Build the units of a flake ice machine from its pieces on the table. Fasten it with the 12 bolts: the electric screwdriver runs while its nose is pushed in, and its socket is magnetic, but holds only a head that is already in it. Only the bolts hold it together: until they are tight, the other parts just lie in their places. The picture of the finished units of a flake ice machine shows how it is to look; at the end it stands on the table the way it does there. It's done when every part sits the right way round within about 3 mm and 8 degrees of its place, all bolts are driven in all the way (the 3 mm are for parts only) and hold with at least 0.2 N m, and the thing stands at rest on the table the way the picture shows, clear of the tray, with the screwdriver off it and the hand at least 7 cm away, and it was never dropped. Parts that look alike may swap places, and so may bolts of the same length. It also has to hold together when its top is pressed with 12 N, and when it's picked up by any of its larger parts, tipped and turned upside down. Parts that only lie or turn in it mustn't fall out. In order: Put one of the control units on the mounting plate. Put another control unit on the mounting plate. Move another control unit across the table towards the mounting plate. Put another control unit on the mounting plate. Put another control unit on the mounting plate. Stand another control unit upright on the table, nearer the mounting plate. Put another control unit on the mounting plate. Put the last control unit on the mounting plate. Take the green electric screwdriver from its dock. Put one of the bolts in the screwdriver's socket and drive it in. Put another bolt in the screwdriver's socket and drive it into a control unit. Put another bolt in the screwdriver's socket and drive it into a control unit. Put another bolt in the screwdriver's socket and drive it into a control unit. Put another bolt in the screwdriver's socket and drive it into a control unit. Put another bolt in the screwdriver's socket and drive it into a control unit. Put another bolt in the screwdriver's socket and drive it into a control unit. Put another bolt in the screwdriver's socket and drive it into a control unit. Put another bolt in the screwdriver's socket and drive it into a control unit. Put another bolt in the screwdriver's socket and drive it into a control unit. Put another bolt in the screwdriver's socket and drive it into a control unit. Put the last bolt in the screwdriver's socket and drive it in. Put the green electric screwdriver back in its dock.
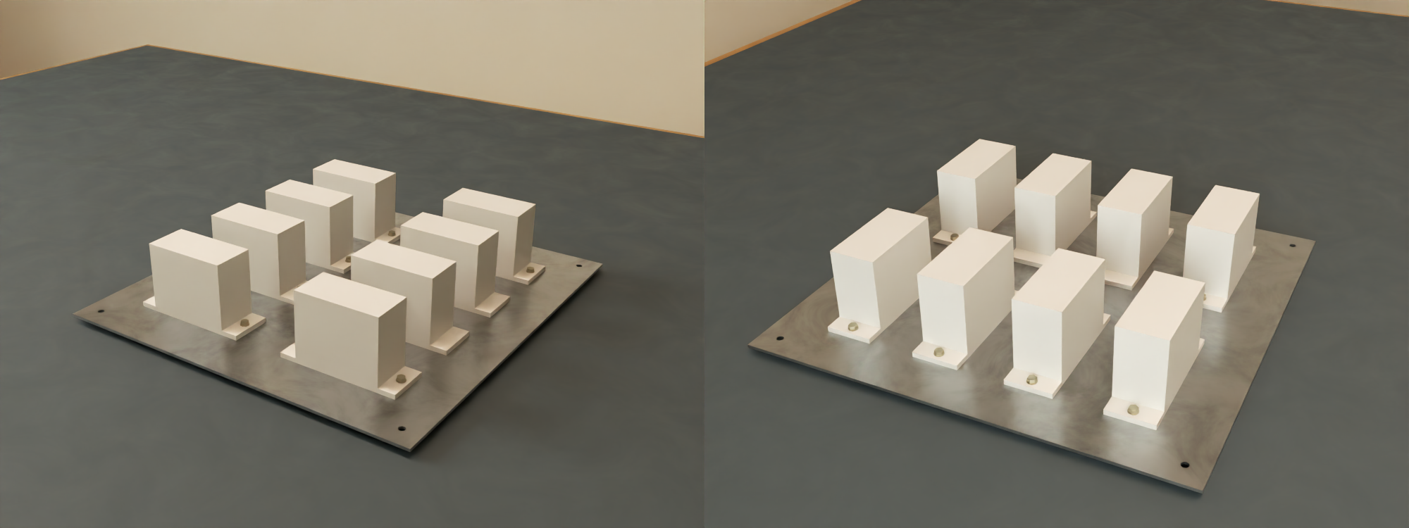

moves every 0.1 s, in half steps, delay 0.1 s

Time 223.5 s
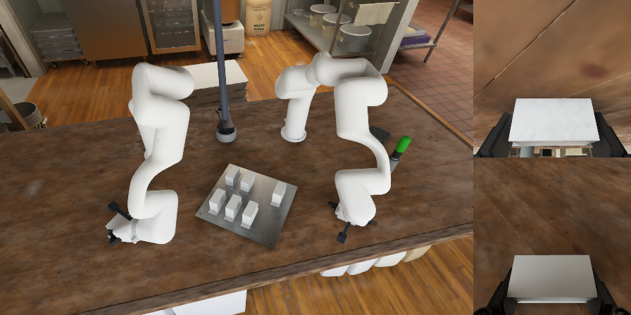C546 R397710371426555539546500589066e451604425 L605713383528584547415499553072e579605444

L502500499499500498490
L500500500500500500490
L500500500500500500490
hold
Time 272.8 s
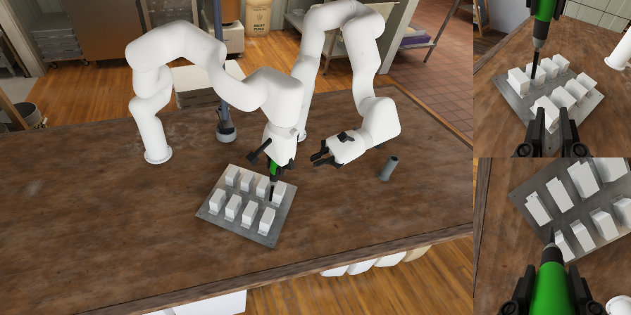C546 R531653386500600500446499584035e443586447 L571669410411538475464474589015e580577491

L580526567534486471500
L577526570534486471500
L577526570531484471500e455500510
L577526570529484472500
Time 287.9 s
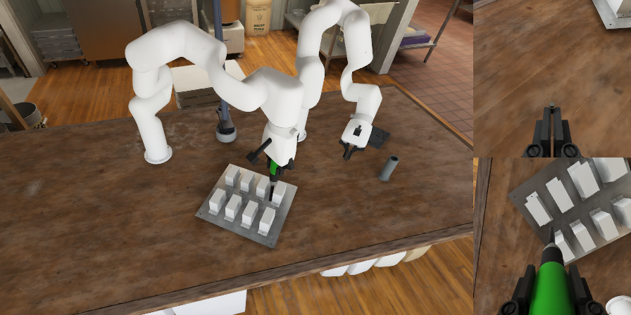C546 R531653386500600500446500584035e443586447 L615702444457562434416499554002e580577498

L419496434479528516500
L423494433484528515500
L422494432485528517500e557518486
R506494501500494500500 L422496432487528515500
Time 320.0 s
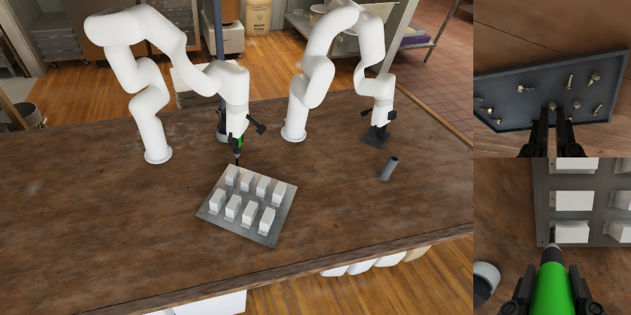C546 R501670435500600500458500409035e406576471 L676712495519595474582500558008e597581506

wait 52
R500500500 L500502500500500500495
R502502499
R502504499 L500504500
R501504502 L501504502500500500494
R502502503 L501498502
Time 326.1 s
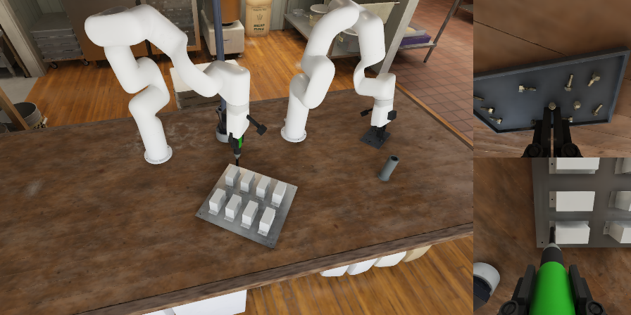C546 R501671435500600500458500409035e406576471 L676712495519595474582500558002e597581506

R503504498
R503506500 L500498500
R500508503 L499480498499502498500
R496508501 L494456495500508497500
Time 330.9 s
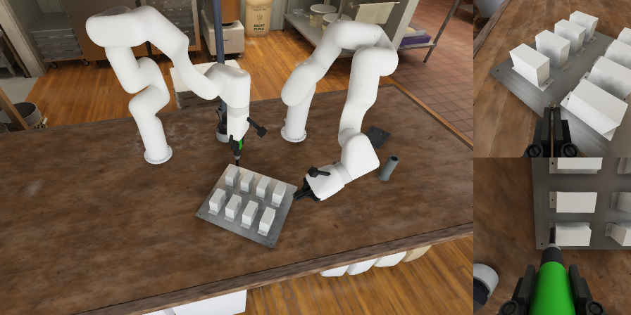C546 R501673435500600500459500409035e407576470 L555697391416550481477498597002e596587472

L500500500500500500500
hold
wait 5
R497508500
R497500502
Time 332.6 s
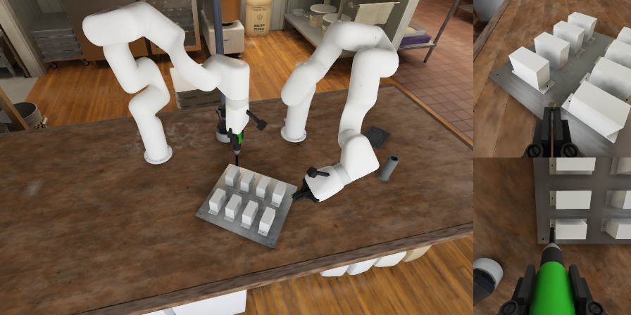C546 R501665435500600500458500409035e404577472 L554697391416550481478500598002e596587472

hold
R502496499
hold
hold
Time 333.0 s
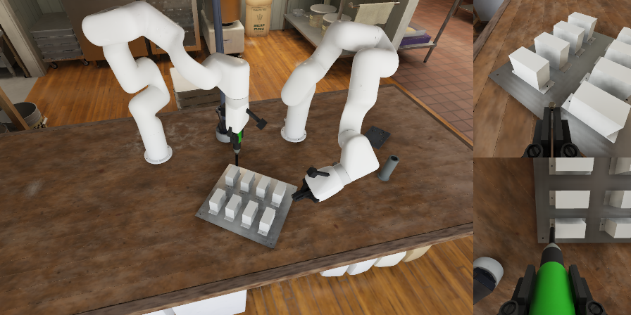C546 R501664435500600500457500409035e404577472 L554697391416550481478500598002e596587472

hold
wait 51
R500482500
R501458502
R504430499
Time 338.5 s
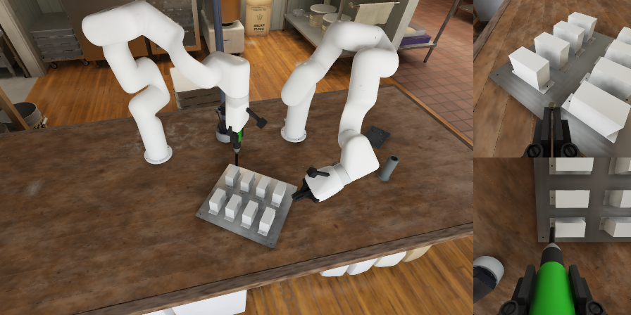C546 R501662435500600500458500409035e404577472 L554697391416550481478500598002e596587472

R504416499
R519422485500510500500
R538444468500524500500
R553472454501532502500
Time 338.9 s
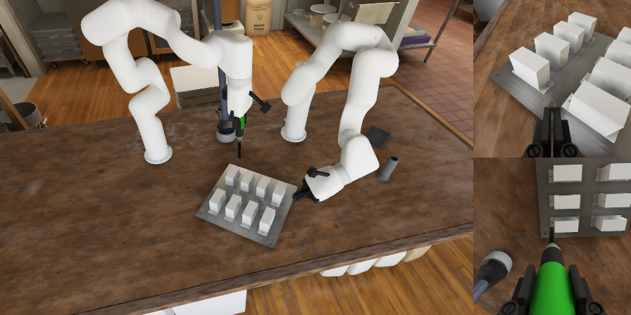C546 R504646433501600500453500412035e403577473 L554697391416550481478500598002e596587472

R559486449500534500500
R557498446500536500500
R554500446500534500500
R554500443500534500500
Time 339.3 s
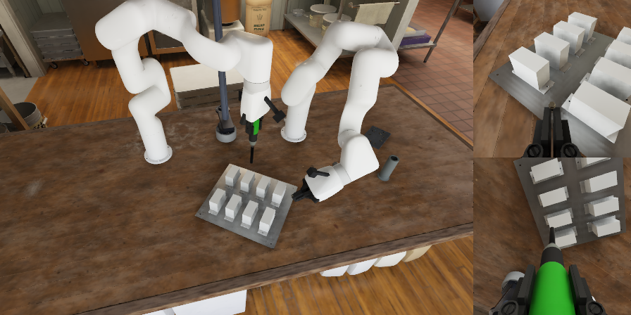C546 R516643422500600500431500427035e417576465 L554697391416550481478500598002e596587472

R557504443500536500500
R558504445499536498500
R558500445499534498500
R557496446499534498500
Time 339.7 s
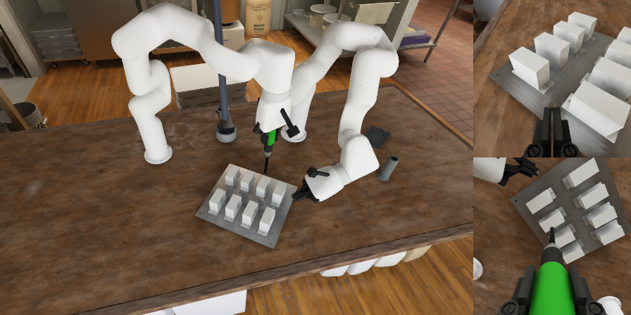C546 R529644410500600500415500448035e431580455 L554697391416550481478500598002e596587472

R557496446499536498500
R555498450500534500500
R552496452500530500500
R550496456500528500500
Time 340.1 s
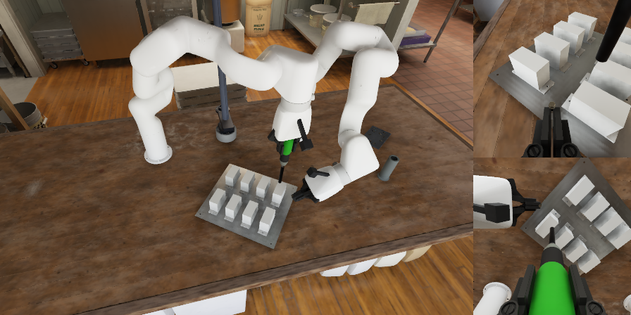C546 R541644398500600501404500472035e444587446 L554697391416550481478500598002e596587472

R542496463497524500500
R532498470497520500500
R524498479499514498500
R513498487500508500500
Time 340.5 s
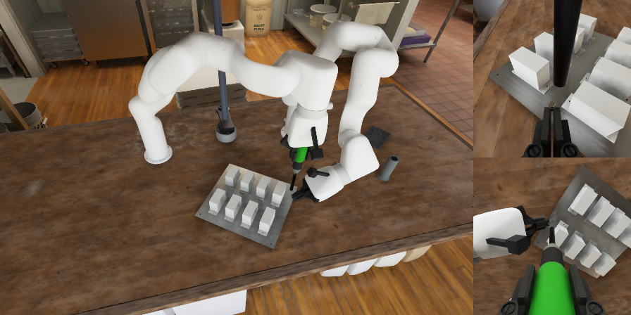C546 R549644391499600500401499489035e456598440 L554697391416550481478500598002e596587472

R506496495500504500500
hold
hold
hold
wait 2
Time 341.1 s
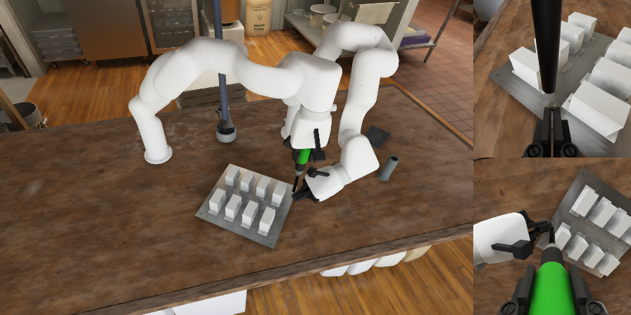C546 R550644389500600500400499492035e459601438 L554697391416550481478500598002e596587472

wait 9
R500502500
R501510502500502500500
R500516503
R500520503
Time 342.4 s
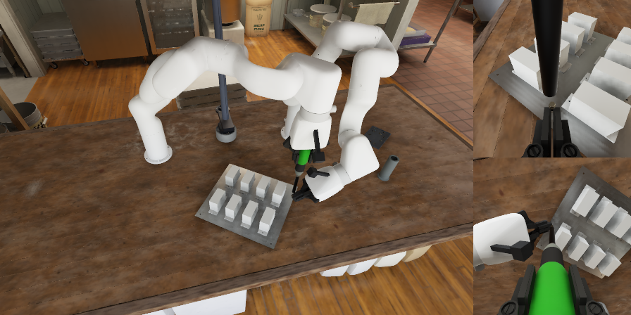C546 R550646390499600500400499492035e459601439 L554697391416550481478500598002e596587472

R501518502
R500516500
R500512500
R500506500
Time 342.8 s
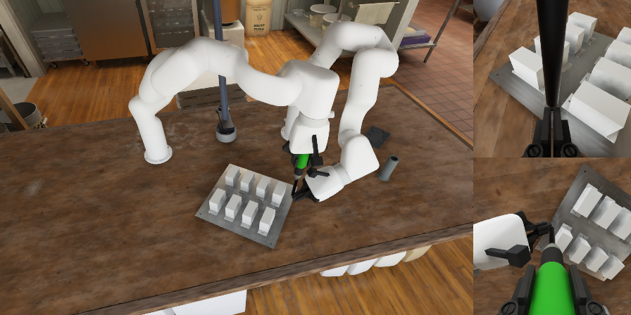C546 R550650390499600500400499492035e458599439 L554697391416550481478500598002e596587472

R500506500
R500504497
hold
R503500500
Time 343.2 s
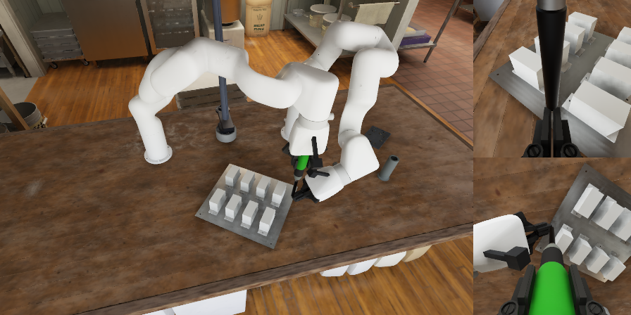C546 R551651390499600500400499492035e457599439 L554697391416550481478500598002e596587472

R502500503
R499500506499500498500
R495500504
R498498497
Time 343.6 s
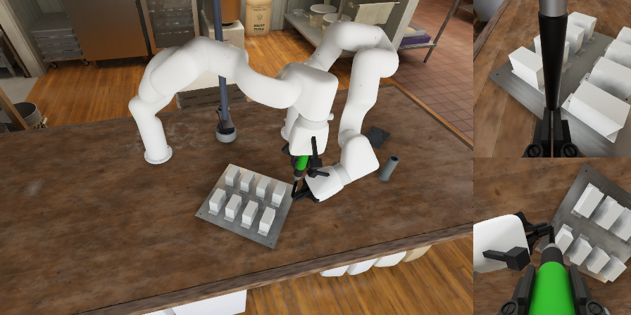C546 R550651390500600499400500493035e457599440 L554697391415550481478500598002e596587472

R499498496503494500500
R502498499500484500500
hold
R503500500500514500500
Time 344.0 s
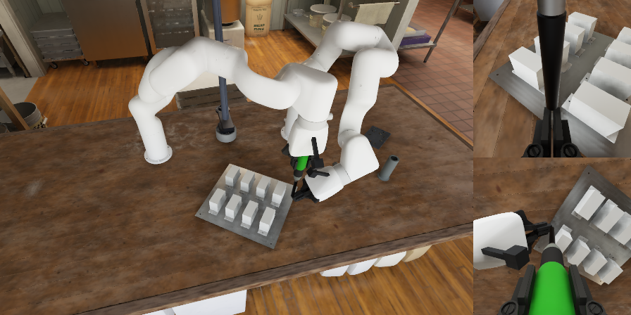C546 R550651390500600500401500486035e457599439 L554697391416550481478500598002e596587472

R502500499502526499500
R500500500500516500500
L500498500
hold
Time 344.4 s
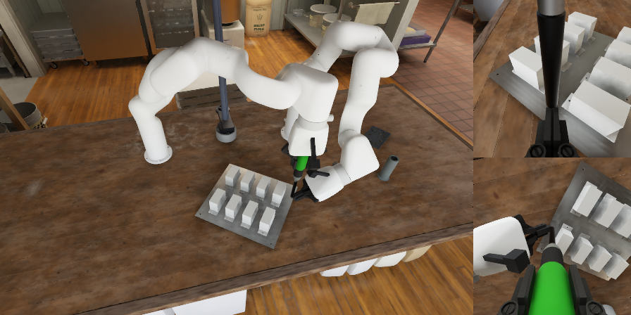C546 R550652390499600500400499498035e457599439 L554697391416550481478500598000e596587472

R503496500500500497500
hold
hold
hold
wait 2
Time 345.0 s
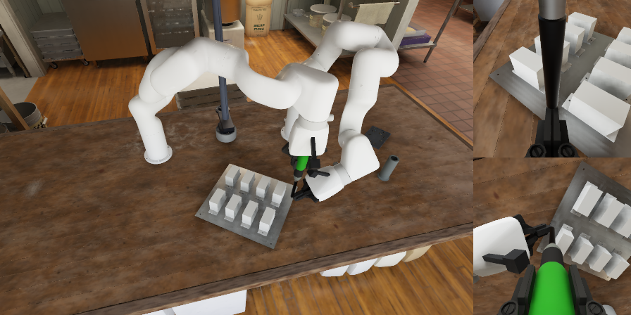C546 R551652390499600500400499498035e457599439 L555697391416550481478500598000e596587472

hold
R500498500
hold
hold
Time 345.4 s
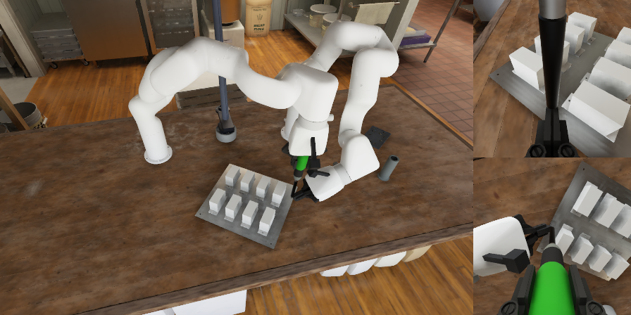C546 R550652390499600500400499497035e457599440 L555697391416550481478500598000e596587472

hold
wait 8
L500502500500500500514
L500502500500500500503
L510502503500500500504
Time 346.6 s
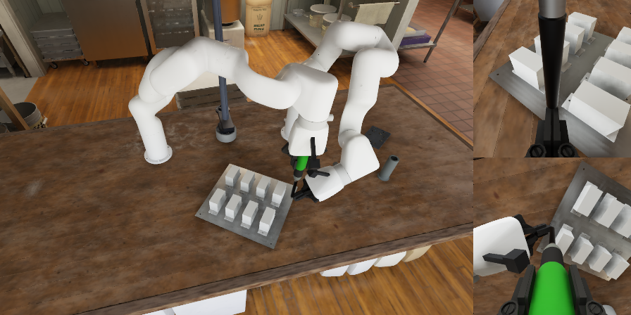C546 R550652390500600500400500497035e457599439 L555697391416550481478500598005e596587472

L528500506
R497490500 L552500518
R496472501 L568500536500498497500
R488458504500494500500 L574502554502496496500
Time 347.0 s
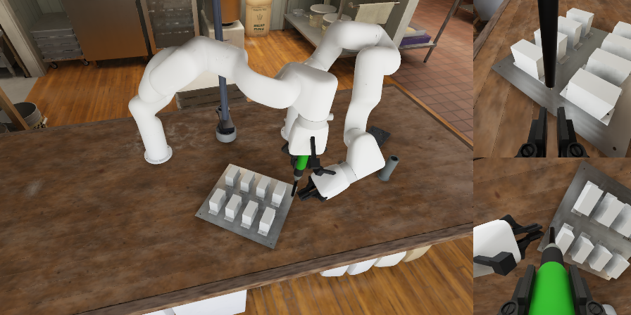C546 R550650390500600500400500497035e457599440 L562697394416550481478500598010e597587473

R469460512500484500500 L574500566502496496500
R453474518500476500500 L573500575502496496500
R446484522500470500500 L575500574502496496500
R440494524501468502500 L573500575502496493500
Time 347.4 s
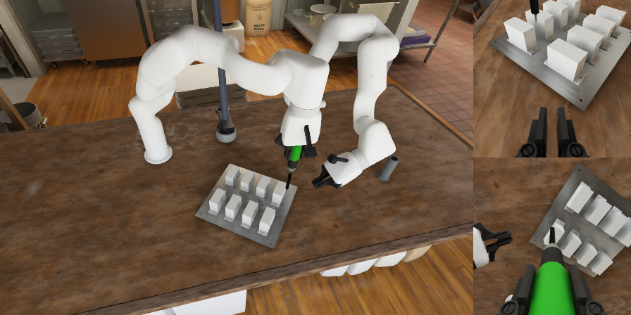C546 R543643393500600500401500484035e451593442 L578697409418554478474500597010e595583481

R440498527500468500500 L573500575502496493500
R441498528500468500500 L575500574503496490500
R442498527500468500500 L573502575506496488500
R441500525501468502500 L575502574506496485500
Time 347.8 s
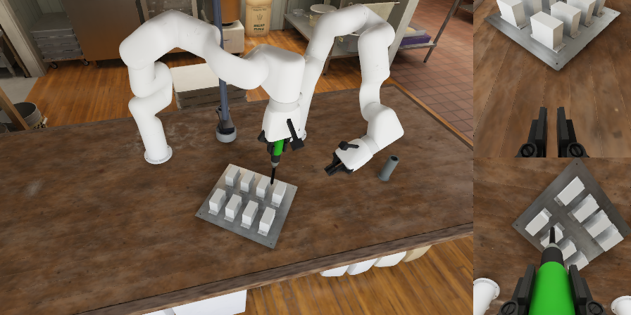C546 R530643399500600500408500460035e438583449 L594697425423559476471500596010e592581488

R441498525501468502500 L576502575506496485500
R442498527500468500500 L576502575506496485500
R441498525500468500500 L575502574507496482500
R440498524500470500500 L571500572507496479500
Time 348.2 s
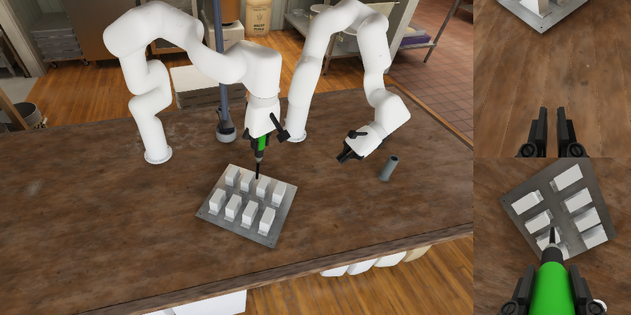C546 R517643404500600500421500439035e426578457 L611698442431568476467500594010e589579493

R441496525500468500500 L571498572510496477500
R442496527500468500500 L574500572512494476500
R442498527501468502500 L575502571510496474500
R443502524501468502500 L576502572510496474500
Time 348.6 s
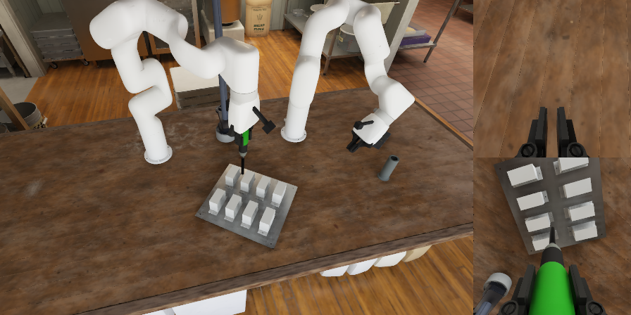C546 R504643410501600500438501421035e414576465 L626698458444580478463499593010e585578497

R441512525500468500500e448502528 L578502574512496473500
R453530521500474500500 L576502572514496472500
R470554513500484500500 L579502573514494469500
R486568505500494503500 L576502572514494466500
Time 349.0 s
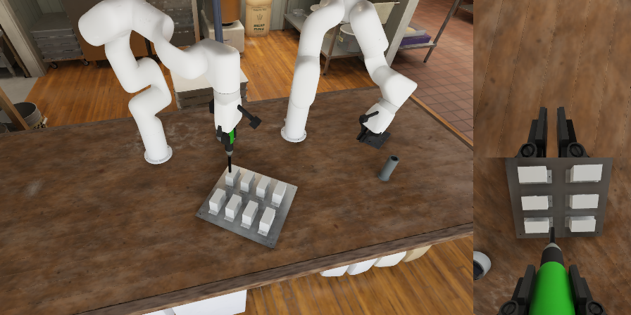C546 R493648415501600500456500410035e403577472 L642698474462591484459499591010e583577500

R492566503 L576502572516496465500
R498552501 L570502567515496468500
R499544498 L570502567515496468500
R500530500 L563502562515496471500
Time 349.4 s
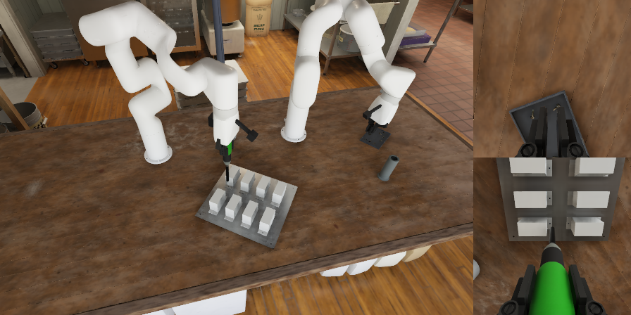C546 R492662415500600500458500409035e404577472 L658699490485599493456500590010e581577501

R500510500 L555504551513496475500
L543508540511496479500
L528514524506498485500
L515516513504500492500
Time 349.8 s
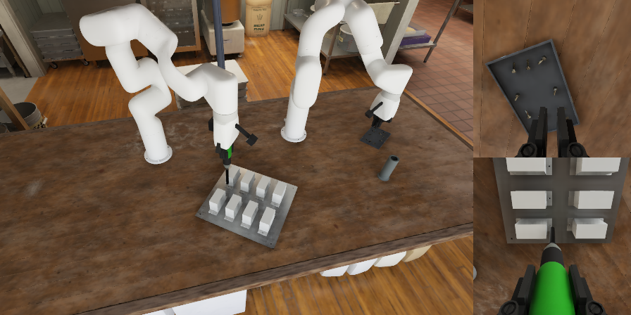C546 R492665415500600500458500409035e405577471 L668700500502600502453499588010e583577502

L506510505
L503502500
hold
hold
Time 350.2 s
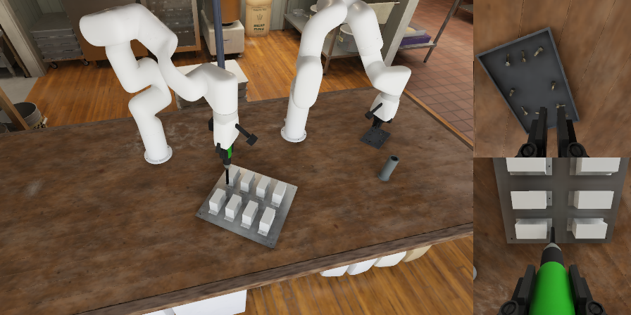C546 R492664415500600500458500409035e405577471 L670702502504600503453499589010e585577502

hold
hold
hold
hold
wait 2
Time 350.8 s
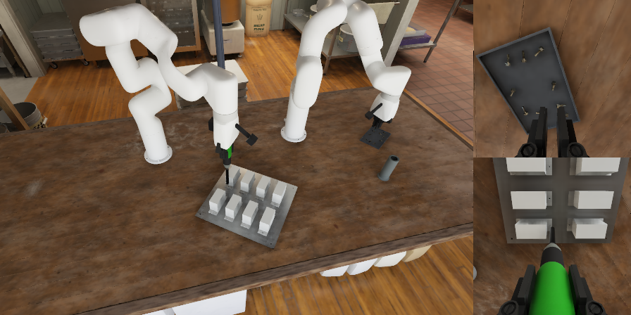C546 R492664415500600500458500409035e405577471 L670702501504600503454499589010e585577502

hold
hold
hold
hold
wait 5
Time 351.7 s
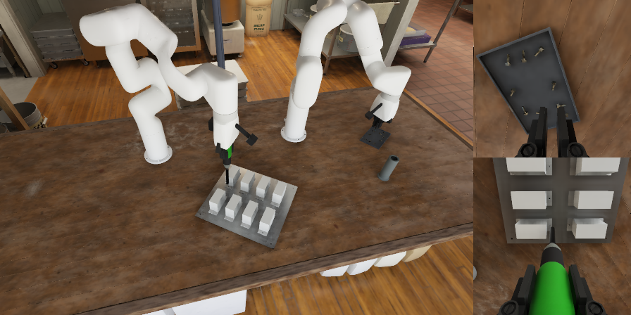C546 R492664415500600500458500409035e405577471 L670702501504600503454499589010e585577502

hold
hold
hold
hold
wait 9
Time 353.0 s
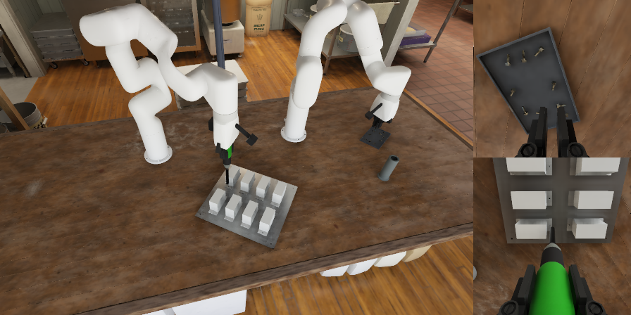C546 R492664415500600500458500409035e405577471 L670702501504600503454499589010e585577502

hold
hold
hold
hold
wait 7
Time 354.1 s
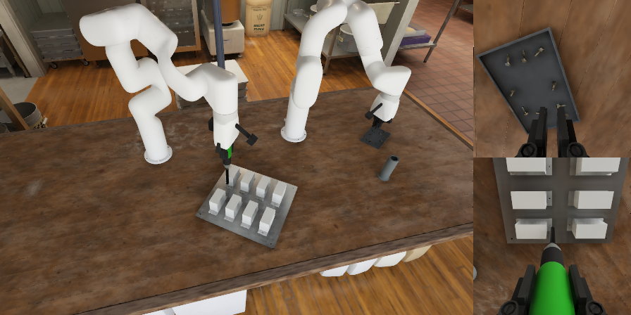C546 R492664415500600500458500409035e405577471 L670702501504600503454499589010e585577502

hold
hold
hold
hold
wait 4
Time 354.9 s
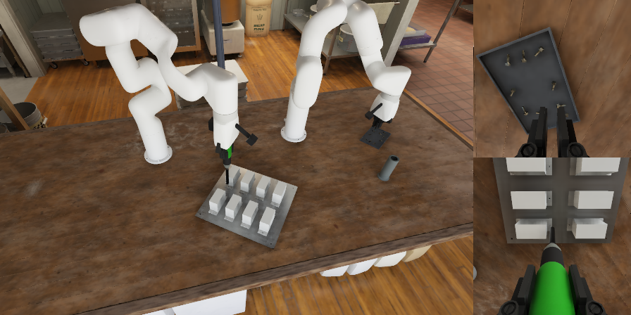C546 R492664415500600500458500409035e405577471 L670702501504600503454499589010e585577502

hold
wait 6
R501500502 L500504500500496500500
R502504506 L500512503500490500500
R503510508 L498522504500486500500
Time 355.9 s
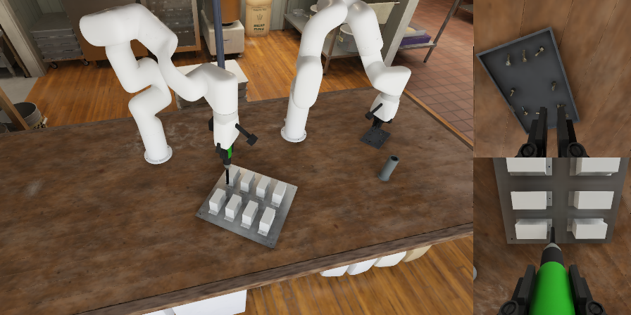C546 R492665415500600500458500409035e405577471 L670702501504600503452499587010e585577502

R503512508 L498530504500484500500
R502510506 L497534502500486500500
R501510504 L497532502500490500500
R500510500 L498526501
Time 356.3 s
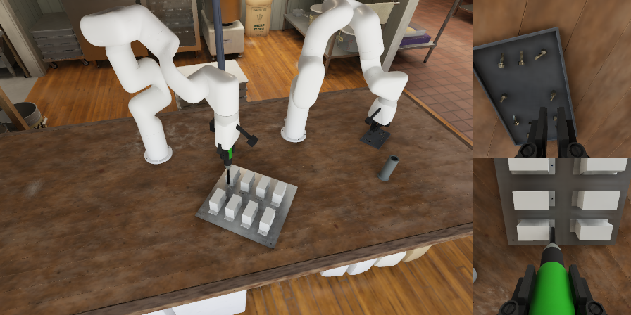C546 R493667417500600500458500409035e405576471 L669709502503600503443499582010e590578502

R500508500 L500520500
R502504499 L502514499
R500504500 L502508499
L502504499
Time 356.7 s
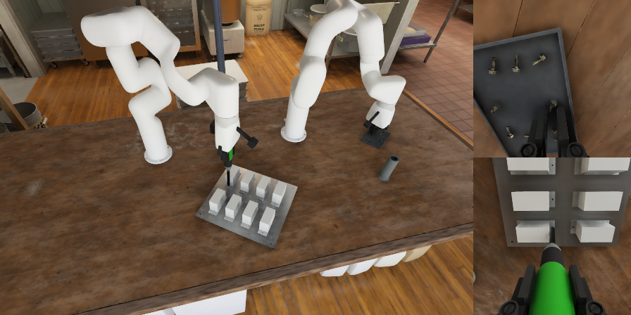C546 R493669417500600500458500409035e406576471 L669713502503600503442499581010e594580501

R499500498 L500504500
R500498497
R503500498
R503498500
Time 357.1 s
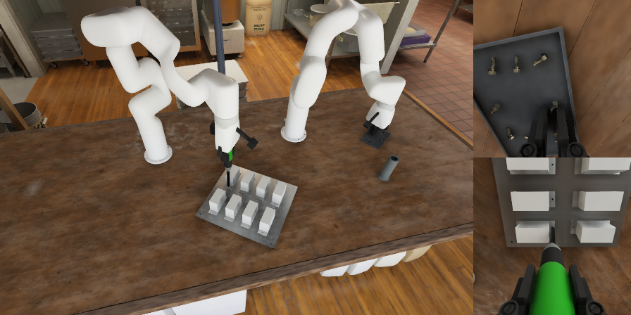C546 R493670417500600500458500409035e406576471 L670713502504600503442499581010e595580501

R501498504
hold
R496498501
hold
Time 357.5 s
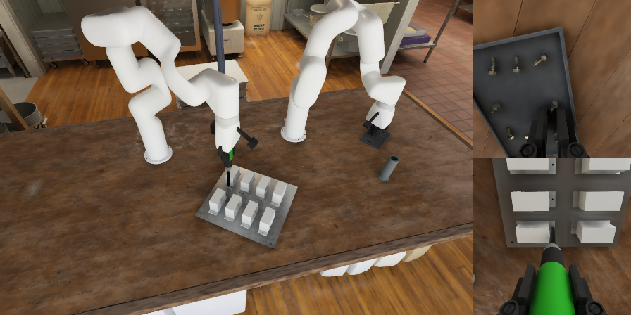C546 R493670417500600499458499409035e406576471 L670713502504600503442500581010e595580501

R499500498502500499500
hold
R500502500
hold
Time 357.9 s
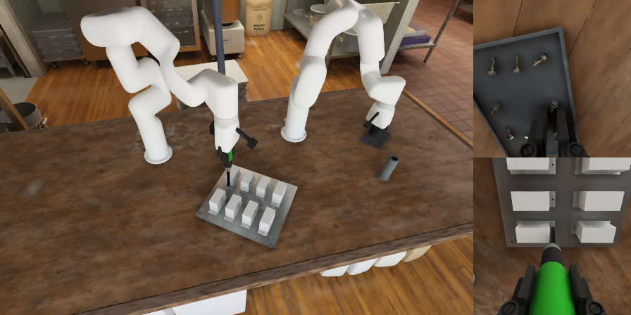C546 R492670417501600500458500409035e406576471 L670713502504600503442500581010e595580501

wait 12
L500502500500500500490
R500502500
R502504499
R503506500
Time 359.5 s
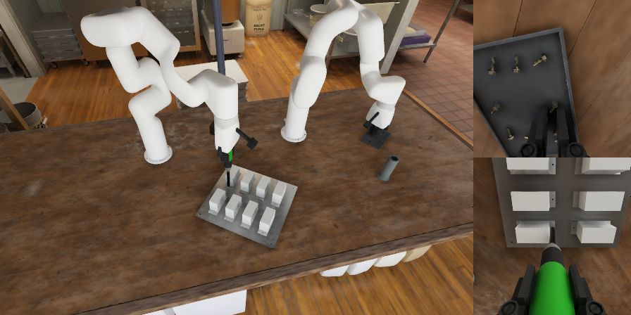C546 R492670417501600500458500409035e406576471 L670713502504600503442500581010e595580501

R502502503
R498504504
R494504502
R496504498
